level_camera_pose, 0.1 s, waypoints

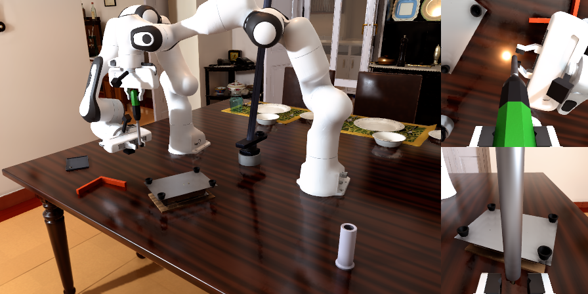R -333 477 1331, 75 10 -65, -65 0 -76, 20. L -323 284 1328, -1 100 -3, -90 0 43, 28. Camera 632, -1 35 94, 100 2 0
R417619583575510435435500424020 L419571582499600497410500543028

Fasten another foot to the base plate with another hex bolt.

R417619583575510435434501424020 L419570582499600497410501543000
